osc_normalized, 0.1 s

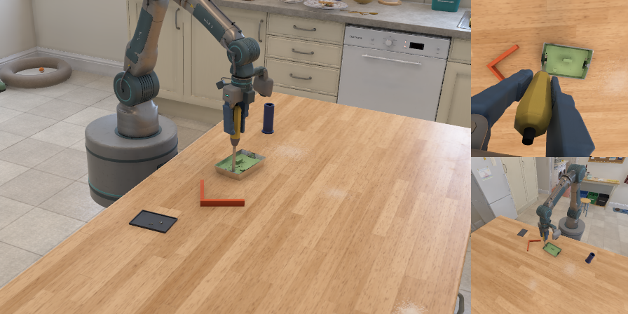R 494 -123 173, -3 1 -100, 34 94 0, 30. Base. Camera 1198 -1686 914, -37 82 -44, 90 43 3

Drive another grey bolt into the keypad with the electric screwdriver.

[0.000, -0.002, -0.004, 0.000, 0.000, 0.000, 0.54, 0.000, 0.000, 0.000]
